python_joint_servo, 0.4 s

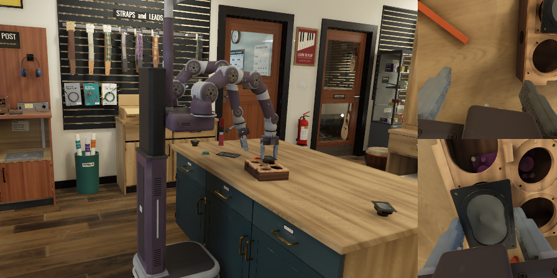R joints -8 57 27 65 -1 31 111, 521 -122 92, 0 -1 -100, -98 21 0, 68. L joints -23 38 38 89 -2 0 2, 448 27 121, 23 -10 -97, -39 -92 0, 94. Torso joints 800. Base. Camera -633 -1663 554, 44 88 -19, 90 -44 3
right.servo_j([-0.147, 1.001, 0.469, 1.133, -0.009, 0.537, 1.935])
right.gripper.move(0.068)
left.servo_j([-0.395, 0.666, 0.672, 1.546, -0.039, 0.005, 0.040])
left.gripper.move(0.094)
torso.move(0.800)
base.move(0.000, 0.000, 0.000)

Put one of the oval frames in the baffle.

right.servo_j([-0.146, 1.008, 0.471, 1.130, -0.009, 0.529, 1.932])
right.gripper.move(0.062)
left.servo_j([-0.216, 0.751, 0.568, 1.459, 0.002, 0.335, 0.001])
torso.move(0.801)
base.move(0.000, 0.000, -0.001)
